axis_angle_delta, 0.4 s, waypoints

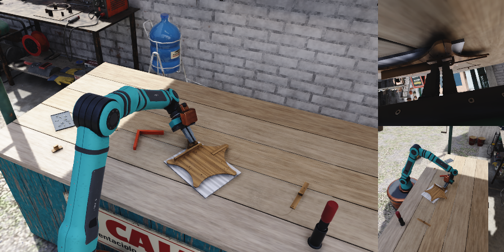R 755 -139 805, -34 -72 -60, 91 -42 -1, 7. Base. Camera -267 -566 1732, 73 32 -61, 41 -91 2

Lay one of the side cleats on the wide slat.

position: 0.1 0.1 -0.4; gripper: 0.0
base: 0.0 0.0 0.0
